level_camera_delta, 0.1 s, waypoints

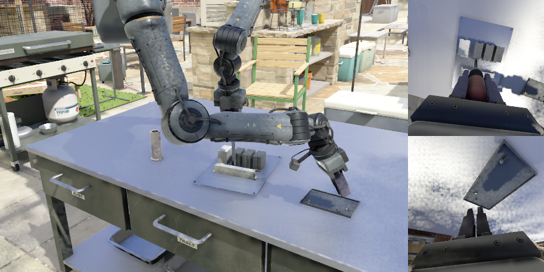R 372 534 943, 46 89 -5, -9 11 99, 10. L 81 423 1202, 7 99 15, 90 0 -43, 34. Base. Camera 601, -1 36 93, 100 3 0

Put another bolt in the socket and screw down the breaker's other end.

R515505495508527502500 L500500500500500500476 B500500500
